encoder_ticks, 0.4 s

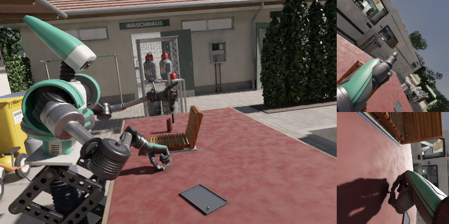R joints 65 43 -91 128 5 -91 47, 433 -105 8, 28 -48 -83, 87 49 1, 0, tips 17 38 107, 19 52 109, 6 44 74, -10 40 66, -21 39 60. L joints 20 55 -4 106 136 -38 18, 538 200 293, -1 -100 6, -100 0 -7, 0, tips 67 -94 79, 22 -45 79, 5 -41 77, -11 -37 75, -29 -44 76. Torso joints 199. Base. Camera 358 -1040 481, 12 97 -22, 99 -14 -9
2783,2535,1010,3508,2104,1017,2586,0,17,38,107,19,52,109,6,44,74,-10,40,66,-21,39,60,2280,2669,2001,3254,3591,1615,2250,0,67,-94,79,22,-45,79,5,-41,77,-11,-37,75,-29,-44,76,199,0,0,2048

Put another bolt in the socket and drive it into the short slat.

2788,2538,1019,3521,2115,1007,2579,0,18,44,104,20,45,104,6,44,71,-10,40,63,-21,39,57,2280,2672,2000,3256,3590,1616,2252,0,65,-95,79,22,-46,75,5,-42,73,-11,-38,71,-29,-43,75,199,0,0,2048
